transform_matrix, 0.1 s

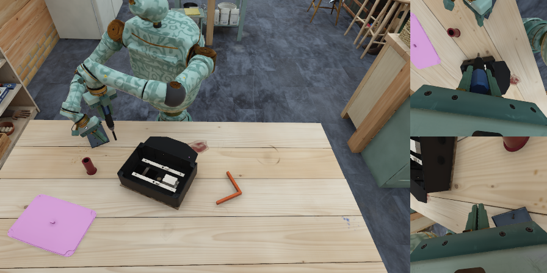R 463 -111 79, -14 54 -83, 58 -63 -51, 2. L 483 12 340, -1 -1 -100, -95 30 0, 27. Base. Camera 966 694 1083, -59 -28 -76, -47 88 4
right matrix: 0.804 0.578 -0.137 0.463 0.549 -0.635 0.544 -0.111 0.227 -0.513 -0.828 0.079; gripper: 0.002
left matrix: -0.301 -0.953 -0.009 0.483 -0.953 0.301 -0.013 0.012 0.015 0.005 -1.000 0.340; gripper: 0.027
base: 0.000 0.000 0.000

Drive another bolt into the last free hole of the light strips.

right matrix: 0.959 0.262 -0.107 0.465 0.272 -0.746 0.608 -0.096 0.079 -0.612 -0.787 0.087; gripper: 0.003
left matrix: -0.415 -0.910 -0.011 0.479 -0.910 0.415 -0.012 0.002 0.015 0.006 -1.000 0.344; gripper: 0.000
